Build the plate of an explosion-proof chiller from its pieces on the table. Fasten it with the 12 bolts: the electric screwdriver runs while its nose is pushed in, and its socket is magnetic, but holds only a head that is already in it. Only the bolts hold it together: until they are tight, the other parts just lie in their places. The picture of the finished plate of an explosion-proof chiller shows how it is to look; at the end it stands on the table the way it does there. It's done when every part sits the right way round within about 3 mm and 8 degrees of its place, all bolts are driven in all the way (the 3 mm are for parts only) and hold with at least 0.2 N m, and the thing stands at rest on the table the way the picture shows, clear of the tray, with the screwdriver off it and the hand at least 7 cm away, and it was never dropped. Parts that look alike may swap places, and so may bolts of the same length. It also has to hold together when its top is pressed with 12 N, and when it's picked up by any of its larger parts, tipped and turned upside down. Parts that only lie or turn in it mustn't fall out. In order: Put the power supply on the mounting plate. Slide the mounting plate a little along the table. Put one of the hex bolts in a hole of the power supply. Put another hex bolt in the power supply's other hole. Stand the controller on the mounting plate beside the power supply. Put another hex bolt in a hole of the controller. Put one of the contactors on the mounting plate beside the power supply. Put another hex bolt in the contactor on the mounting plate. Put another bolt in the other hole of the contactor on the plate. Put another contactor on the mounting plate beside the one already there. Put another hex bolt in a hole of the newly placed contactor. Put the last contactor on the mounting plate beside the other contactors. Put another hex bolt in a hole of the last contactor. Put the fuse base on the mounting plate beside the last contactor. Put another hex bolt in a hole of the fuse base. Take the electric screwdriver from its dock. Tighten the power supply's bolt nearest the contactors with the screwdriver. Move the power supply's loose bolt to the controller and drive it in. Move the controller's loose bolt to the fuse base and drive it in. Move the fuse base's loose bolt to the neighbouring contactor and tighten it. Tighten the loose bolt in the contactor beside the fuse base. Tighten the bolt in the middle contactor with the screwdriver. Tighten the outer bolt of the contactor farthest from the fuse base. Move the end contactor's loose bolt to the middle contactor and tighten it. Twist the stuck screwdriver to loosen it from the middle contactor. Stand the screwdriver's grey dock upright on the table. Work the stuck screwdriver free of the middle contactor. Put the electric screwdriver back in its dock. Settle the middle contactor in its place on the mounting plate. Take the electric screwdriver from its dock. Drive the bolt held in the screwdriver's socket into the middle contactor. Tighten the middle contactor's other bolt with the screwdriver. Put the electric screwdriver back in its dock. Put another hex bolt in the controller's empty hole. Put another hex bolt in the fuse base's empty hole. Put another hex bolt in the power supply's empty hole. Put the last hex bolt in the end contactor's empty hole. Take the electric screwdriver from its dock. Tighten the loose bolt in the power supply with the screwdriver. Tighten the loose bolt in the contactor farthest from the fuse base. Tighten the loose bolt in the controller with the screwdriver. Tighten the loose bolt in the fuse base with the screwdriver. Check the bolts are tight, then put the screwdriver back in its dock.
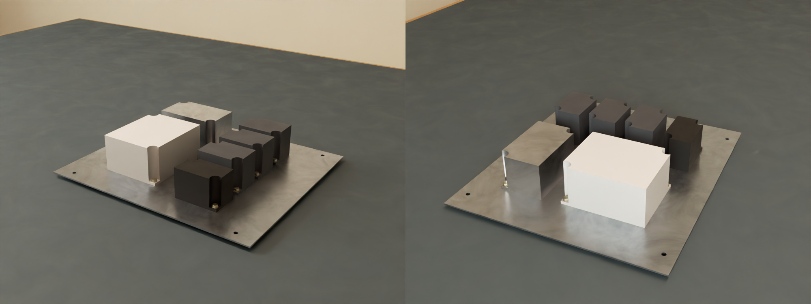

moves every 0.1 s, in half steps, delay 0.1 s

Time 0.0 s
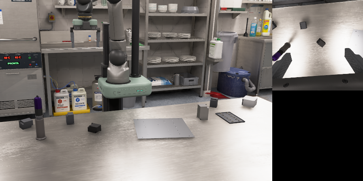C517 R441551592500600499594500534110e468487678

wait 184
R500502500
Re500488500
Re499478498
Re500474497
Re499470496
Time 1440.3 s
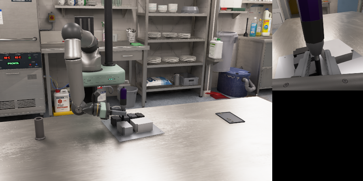C517 R488633579598516513514497401028e424534586

hold
hold
hold
hold
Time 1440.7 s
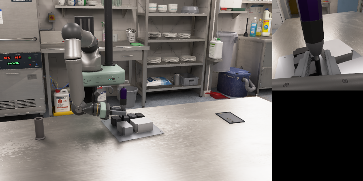C517 R488633579598516513514497401028e424534586

hold
hold
hold
hold
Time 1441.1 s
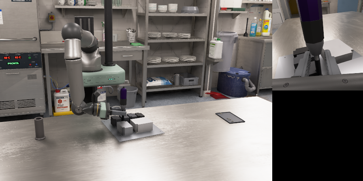C517 R488633579598516513514497401028e424534586

hold
hold
hold
hold
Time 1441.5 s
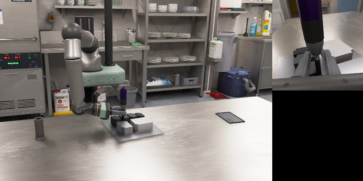C517 R488633579598516513514497401028e424534586

hold
hold
hold
hold
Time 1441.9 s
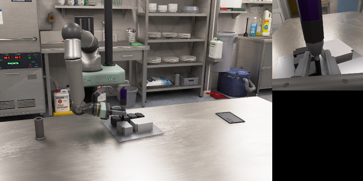C517 R488633579598516513514497401028e424534586

hold
hold
hold
hold
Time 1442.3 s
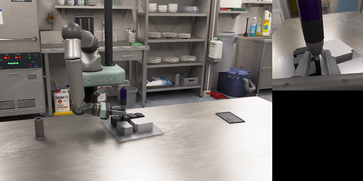C517 R488633579598516513514497401028e424534586

hold
hold
hold
hold
